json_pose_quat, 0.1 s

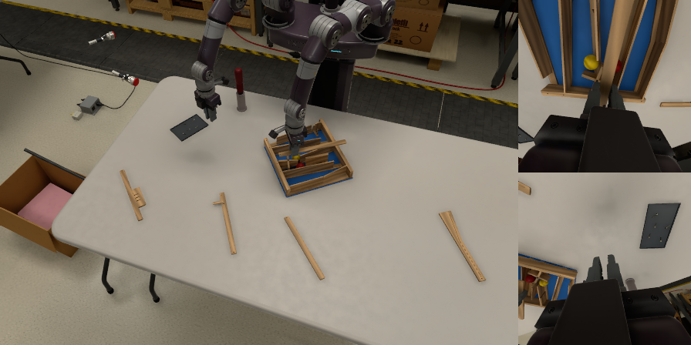R 459 -351 193, 0 0 -100, -38 -93 0, 14. L 475 -3 115, 0 0 -100, 85 52 1, 19. Base. Camera 1545 264 1372, -58 -23 -78, -32 95 -4
{"right": {"position": [0.459, -0.351, 0.193], "rotation": [0.002, -0.982, 0.191, 0.001], "gripper": 0.014}, "left": {"position": [0.475, -0.003, 0.115], "rotation": [0.001, 0.488, 0.873, 0.002], "gripper": 0.019}, "base": [0.000, 0.000, 0.000]}

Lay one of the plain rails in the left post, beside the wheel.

{"right": {"position": [0.461, -0.352, 0.192]}, "left": {"position": [0.476, -0.004, 0.115], "gripper": 0.009}, "base": [-0.038, -0.034, 0.000]}
